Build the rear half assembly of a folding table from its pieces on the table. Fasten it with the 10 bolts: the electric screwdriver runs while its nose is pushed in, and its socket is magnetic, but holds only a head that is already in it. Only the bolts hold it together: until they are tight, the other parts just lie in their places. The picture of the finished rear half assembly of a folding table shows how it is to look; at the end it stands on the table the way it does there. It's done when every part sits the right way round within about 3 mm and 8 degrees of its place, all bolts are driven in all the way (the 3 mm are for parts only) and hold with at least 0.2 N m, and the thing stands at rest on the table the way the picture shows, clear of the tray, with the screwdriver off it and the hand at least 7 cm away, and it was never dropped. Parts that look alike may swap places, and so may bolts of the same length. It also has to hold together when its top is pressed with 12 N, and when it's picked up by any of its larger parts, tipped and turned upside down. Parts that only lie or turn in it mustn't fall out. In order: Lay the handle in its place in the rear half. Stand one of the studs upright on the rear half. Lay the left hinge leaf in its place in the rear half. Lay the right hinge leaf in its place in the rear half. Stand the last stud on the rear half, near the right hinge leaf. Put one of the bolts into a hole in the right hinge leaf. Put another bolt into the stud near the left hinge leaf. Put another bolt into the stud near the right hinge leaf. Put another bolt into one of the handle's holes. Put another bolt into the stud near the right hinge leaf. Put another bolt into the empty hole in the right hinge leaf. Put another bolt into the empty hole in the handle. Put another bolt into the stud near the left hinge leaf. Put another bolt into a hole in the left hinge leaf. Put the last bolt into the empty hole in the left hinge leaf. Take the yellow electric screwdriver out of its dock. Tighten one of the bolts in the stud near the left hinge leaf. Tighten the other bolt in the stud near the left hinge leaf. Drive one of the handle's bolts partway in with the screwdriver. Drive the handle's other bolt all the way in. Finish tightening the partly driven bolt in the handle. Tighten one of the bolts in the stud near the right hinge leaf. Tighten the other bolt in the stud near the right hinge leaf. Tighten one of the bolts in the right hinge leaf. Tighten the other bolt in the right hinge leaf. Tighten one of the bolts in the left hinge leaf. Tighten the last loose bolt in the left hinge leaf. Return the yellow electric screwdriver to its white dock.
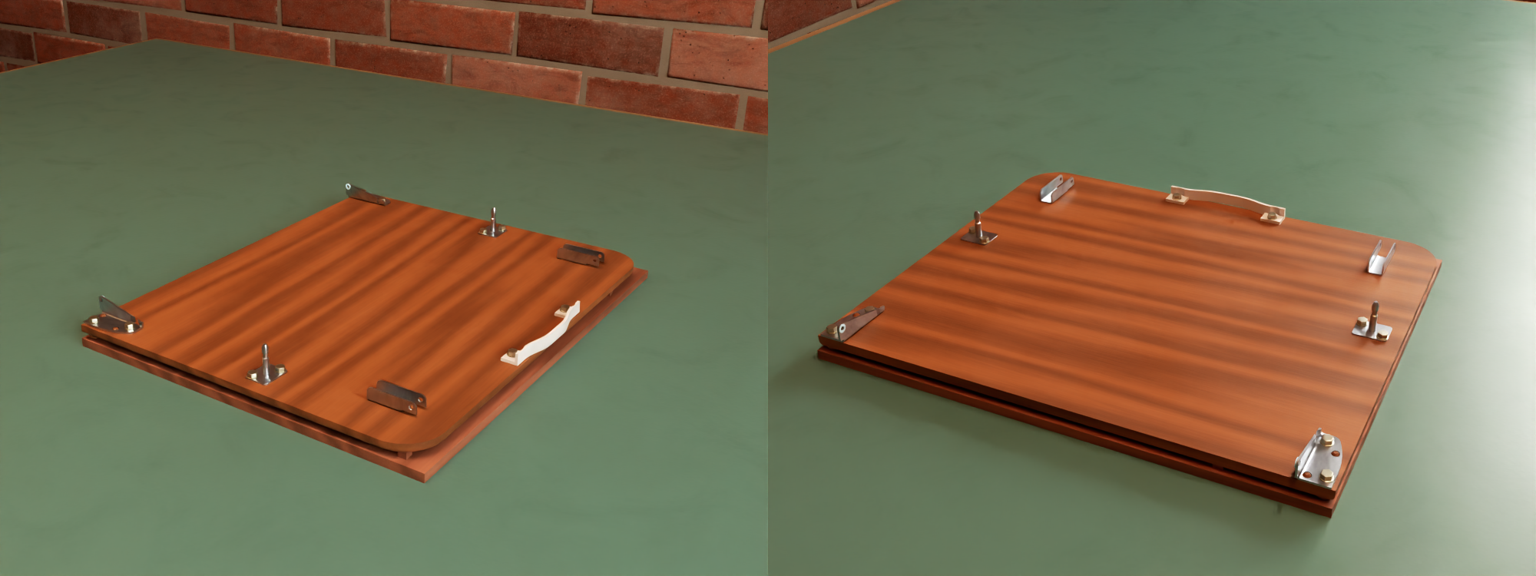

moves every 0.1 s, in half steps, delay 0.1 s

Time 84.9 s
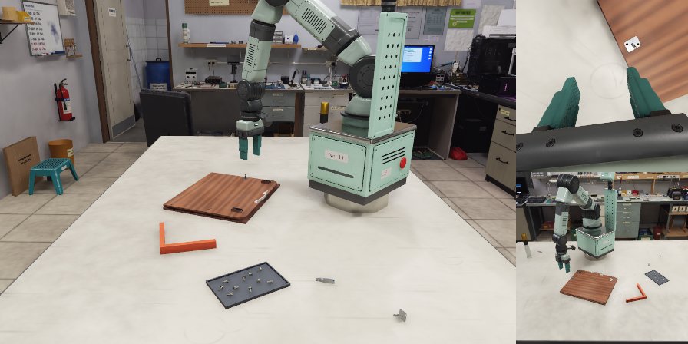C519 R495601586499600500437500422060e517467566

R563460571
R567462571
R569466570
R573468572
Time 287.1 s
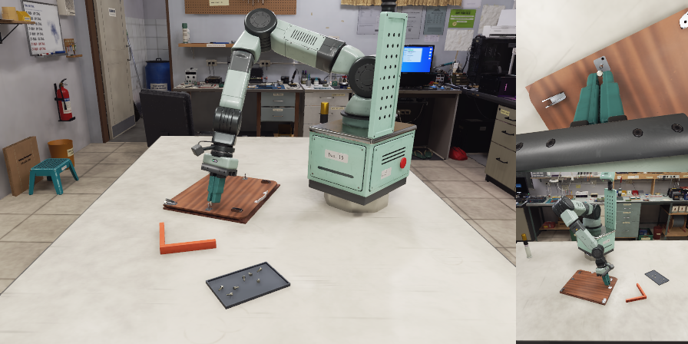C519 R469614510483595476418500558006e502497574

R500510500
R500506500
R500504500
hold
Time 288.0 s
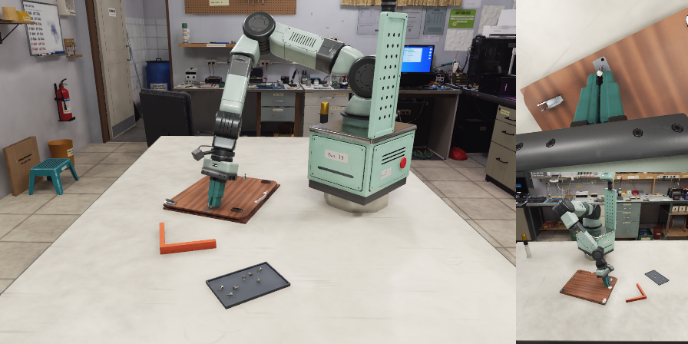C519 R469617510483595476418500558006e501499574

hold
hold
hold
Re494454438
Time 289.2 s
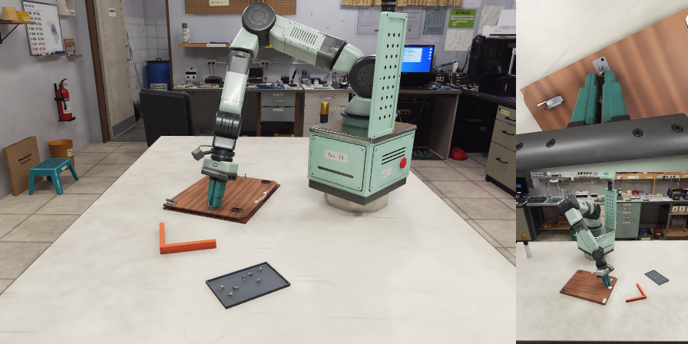C519 R469616510483595475418500558010e501493566

R503470505
R506472506
R506480506
R505488504
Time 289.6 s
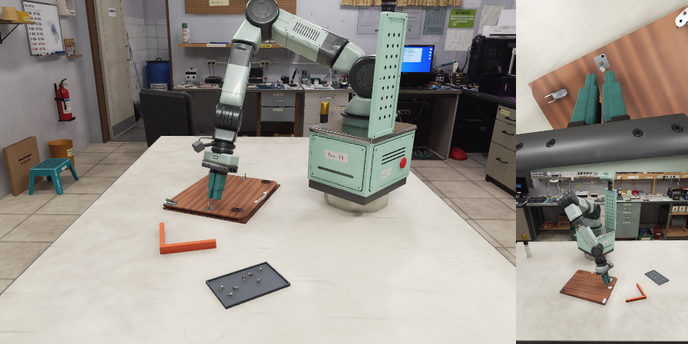C519 R469611511483595475418500558010e503488566

hold
hold
hold
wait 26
R500500500500502500503
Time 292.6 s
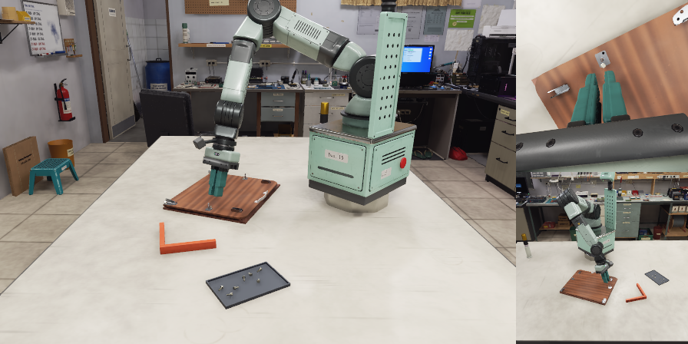C519 R470609512483595475418500558010e504486567

R503498496501506497503
R506498490501514493503
R508498485500522487496
R509498479498526483500
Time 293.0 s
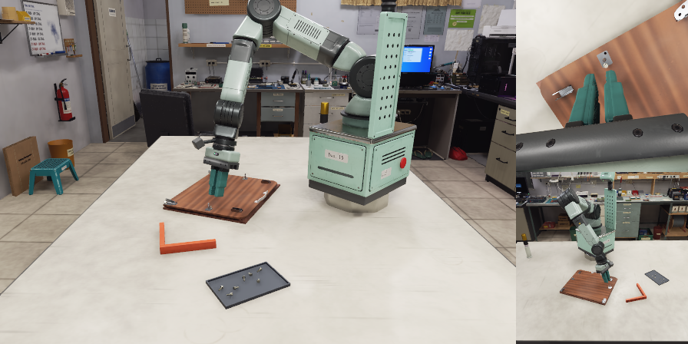C519 R471609510485596477423503564013e504486566

R510496476498528483500
R512496476497530481500
R513498477495530482500
R513498477493530483500
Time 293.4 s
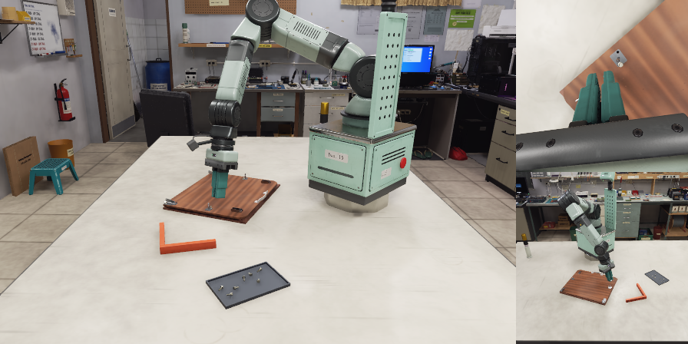C519 R473608506492597477437513577008e503488565

R512496476494528485500
R510496476493528483500
R512496476492526484500
R512496476491526487500
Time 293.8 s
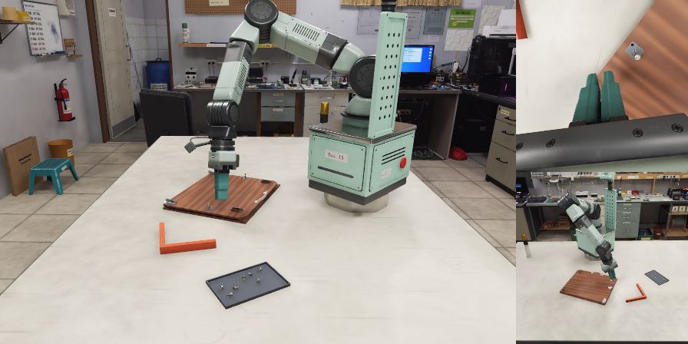C519 R475607501498596474458523588008e502490565

R512496476491526487500
R510496476490526485500
R509496475489526488500
R509496475487526489500
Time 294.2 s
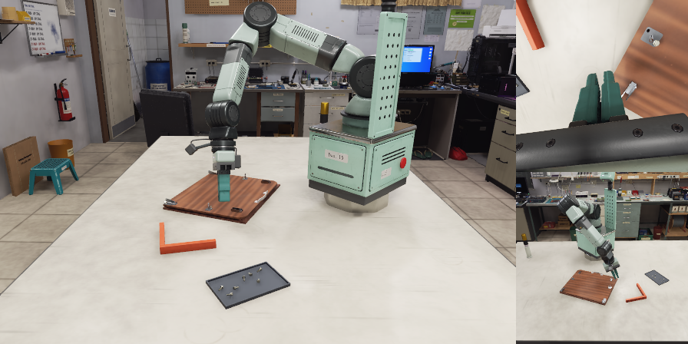C519 R478607495503594466481534592008e501492566

R508494477487526489500
R508494477488526490500
R508496477486524491500
R507496476485524492500
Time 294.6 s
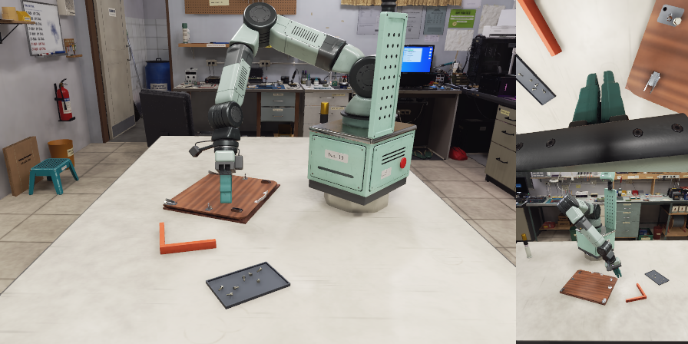C519 R480605490502590457502543590008e501493567

R507496476485524492500
R507494476486524494500
R507494476486524494500
R507494476486522494500
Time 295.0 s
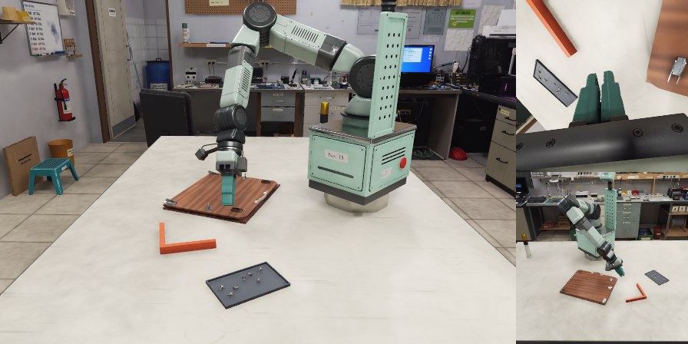C519 R481604484497585447520553583008e501493566

R506496477485522497500
R506496477486522499500
R507494478486522499500
R507494478484522500500
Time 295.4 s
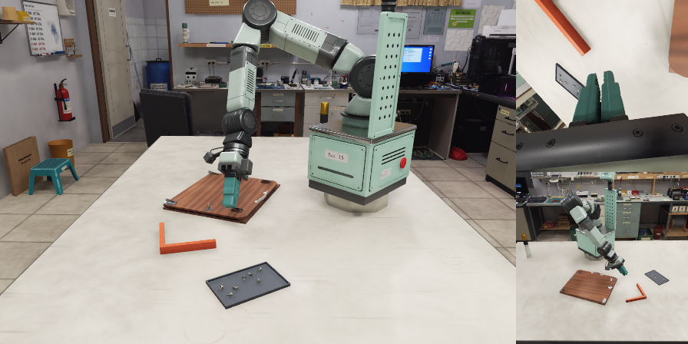C519 R482604480491579440533560573008e500490561

R506494477485522501500
R504494478487522500500
R504496478488524499500
R506498477491524500500
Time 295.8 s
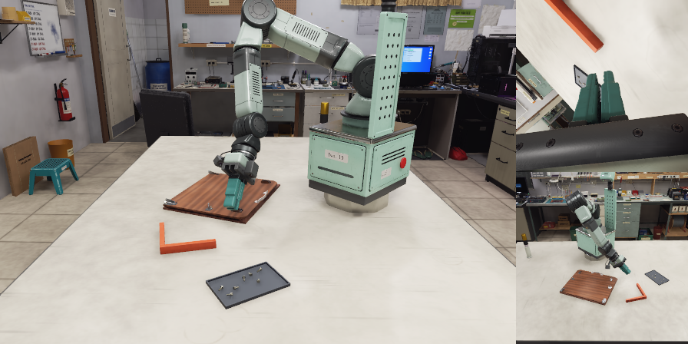C519 R484602474479571433545568558008e500488554

R507498476493526499500
R506500477496528497500
R506502477498528496500
R507502476500530496500
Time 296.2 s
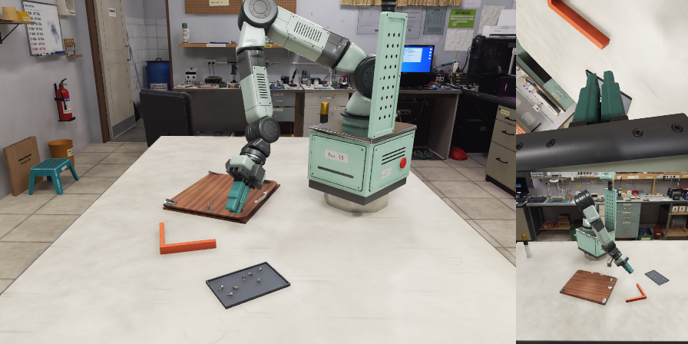C519 R485602470468569435555569546008e499487543

R507502476502532492500
R507504476505532488500
R510506476505530488500
R513506477506530486500
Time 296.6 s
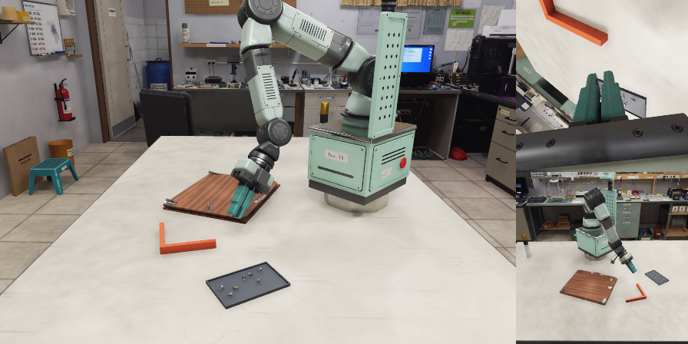C519 R486603464458573446570564531008e501485529

R512506476505532484500
R512506476505532484500
R513508477504532482500e520492453
R513506477502532483500
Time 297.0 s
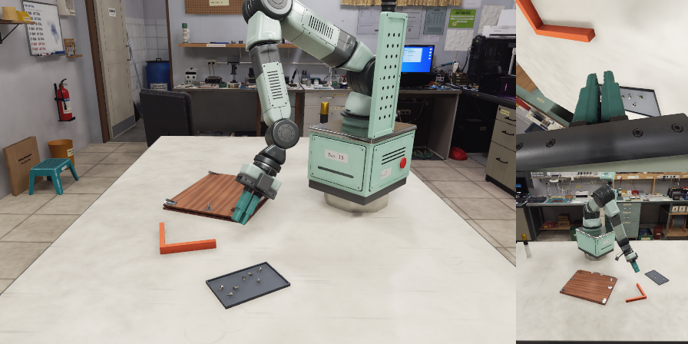C519 R489604459455579459582554515008e505483515

R515506476501532481500
R512506476501532481500
R512506476500532482500
R514506475498530483500
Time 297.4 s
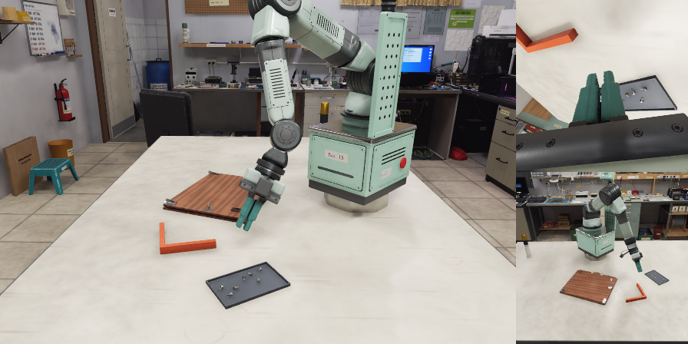C519 R492605453458586470590542494008e510481506

R514506475498530483500
R514506475495532482500e510504476
R514506475495532482500
R514506475495530482500
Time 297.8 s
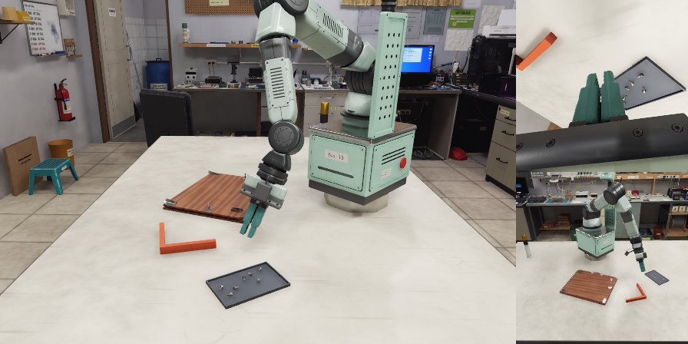C519 R494607448462589476591531474008e513481500

R514506472494530485500
R513506473492532486500
R513504473490532485500e494514497
R513504473490532485500
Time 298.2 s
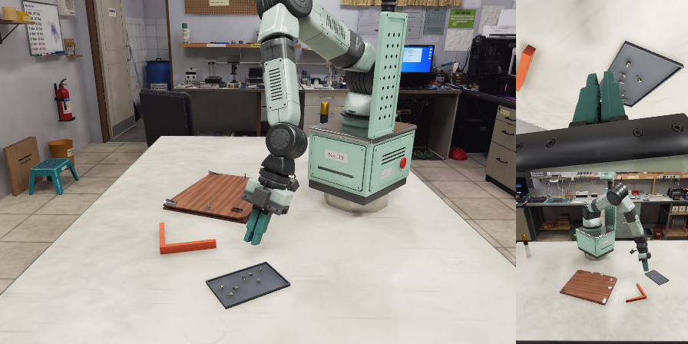C519 R498608442469593480584517449008e515483495

R513504473489530488500
R512504476490526490500
R508504482491522491500
R508502485494518492500
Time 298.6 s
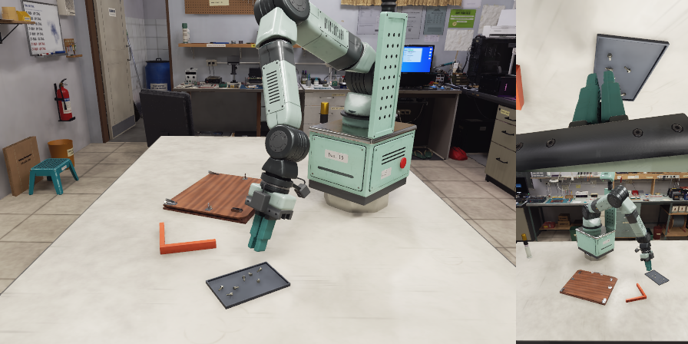C519 R500609436473594479572505431008e513486495

R505500488494512494500
R502500492496506497500
hold
R502500499500502500500
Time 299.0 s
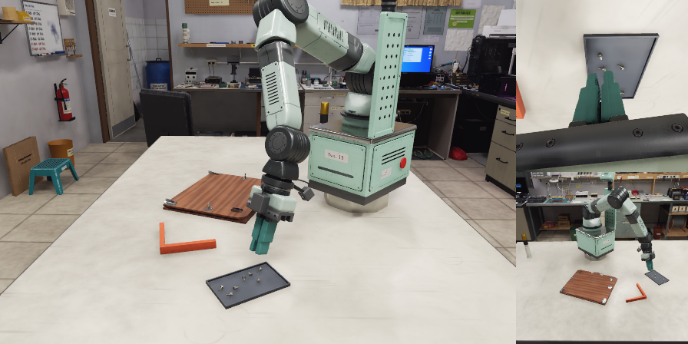C519 R501609434474594477567500425008e513487494

hold
hold
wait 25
R500502500497500504500
R499506498491500509500
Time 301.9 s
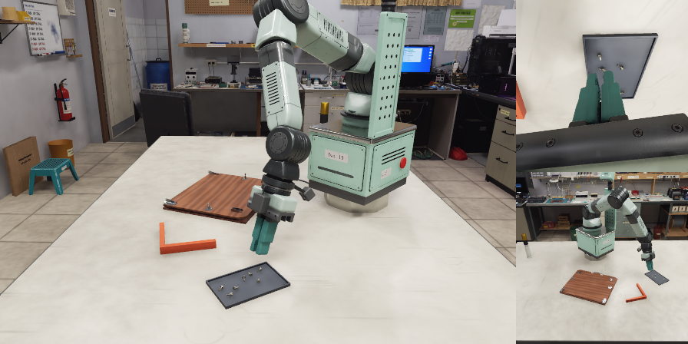C519 R501609434474594478566500425008e513487494

R500510500485500515500
R497512499482500521500
R499512498477500526500
R499512498474500528500
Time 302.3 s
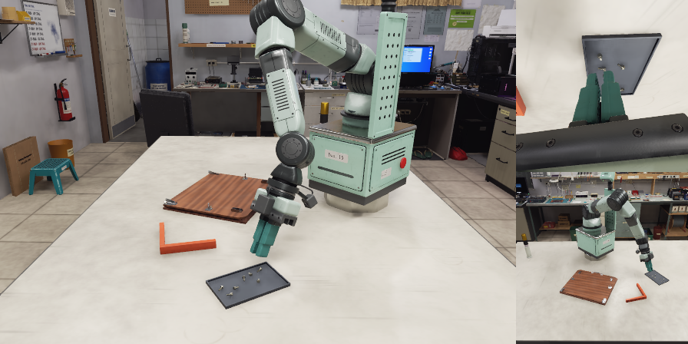C519 R501611434465589470566501425008e510491495

R499512498474500528500
R501512497476500527500
R501510497478500523500
R500510500482500521500
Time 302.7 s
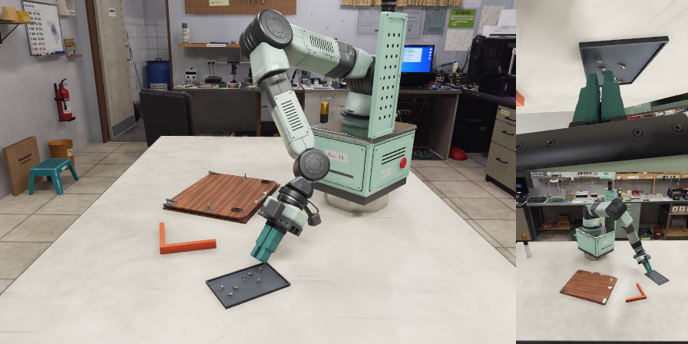C519 R501613434450575457566500425008e504503497

R501510502488500516500
R501510502490500512500
R500512500
R499516498497500504500
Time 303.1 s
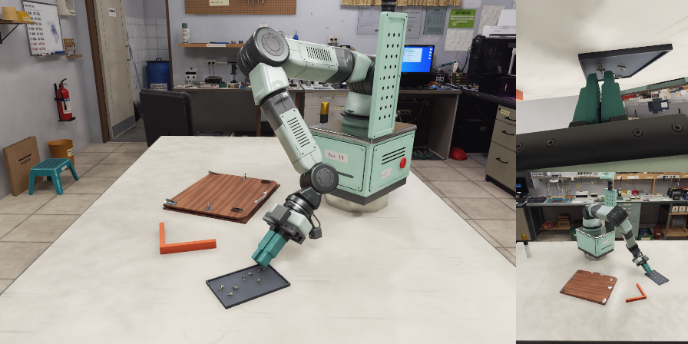C519 R501616434440561448566500425008e503512496

R500514500
hold
hold
hold
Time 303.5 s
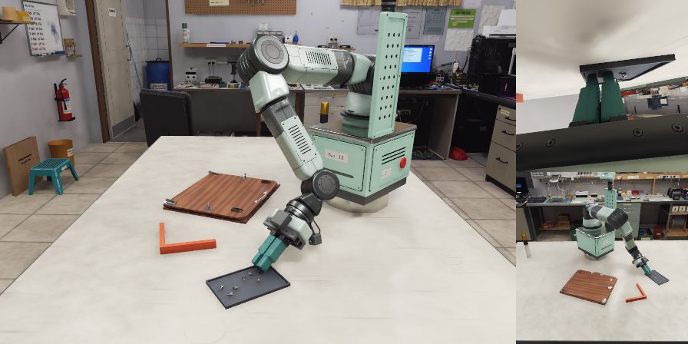C519 R501618434439559447566500425008e503515495

hold
Re522476473
hold
hold
hold
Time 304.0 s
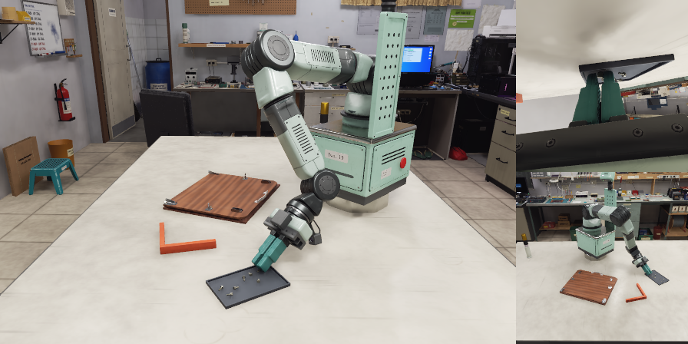C519 R501618434439559447566500425008e506512491

hold
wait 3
R500500500500500500497
hold
hold
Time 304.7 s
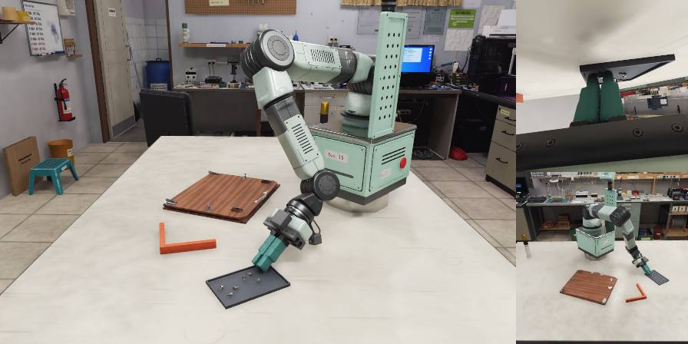C519 R501618434439559447566500425007e505512491

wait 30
R500492500501500497500
R500478500504500495500
R497472499510500490500
R496476497517500482500
